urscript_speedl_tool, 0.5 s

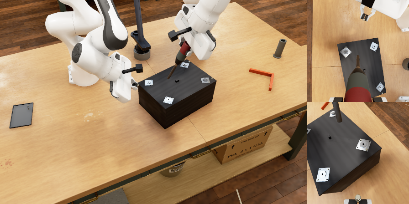R -75 766 854, 68 72 18, 3 22 -98, 2. L 121 592 870, -35 93 11, -44 -27 86, 36. Camera 998, 0 71 70, 100 0 0

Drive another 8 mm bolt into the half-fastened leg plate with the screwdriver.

speedl(in_tool([0.000, 0.000, 0.000, 0.00, 0.00, 0.00]), a=5) # right
rq_move(245) # right
speedl(in_tool([0.164, -0.015, 0.002, -0.24, 0.17, -0.51]), a=5) # left
rq_move(254) # left
